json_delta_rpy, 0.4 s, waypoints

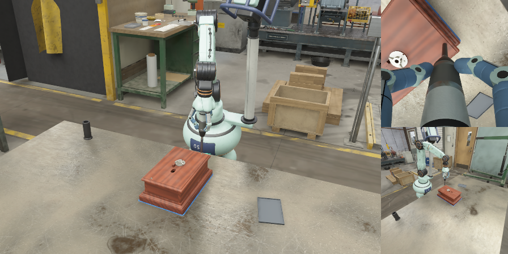R 336 112 246, -2 -2 -100, -26 97 -2, 30, tips 0 -24 145, 24 8 145, -15 13 144. Base. Camera 1558 566 907, -82 -34 -45, -39 92 2

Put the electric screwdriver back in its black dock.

{"arm": {"position": {"x": 0.0, "y": 0.0, "z": 5.0}, "grip": 0.11, "thumb": {"thumb_x": -1.0, "thumb_y": 17.0, "thumb_z": -8.0}, "index": {"index_x": -25.6, "index_y": -12.3, "index_z": -14.0}, "middle": {"middle_x": 20.1, "middle_y": -11.0, "middle_z": -13.0}}}
